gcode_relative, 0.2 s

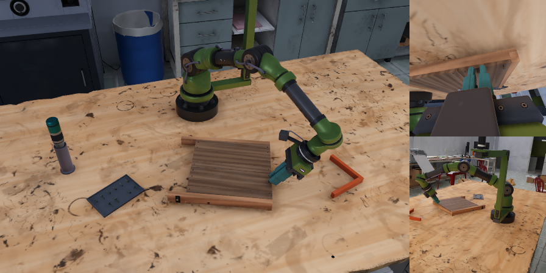R 485 103 51, -23 -53 -82, 92 -40 0, 10. Camera 1163 -335 857, -74 23 -64, 30 95 0

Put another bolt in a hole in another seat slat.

G91 G1 X0.3 Y1.5 Z5.8
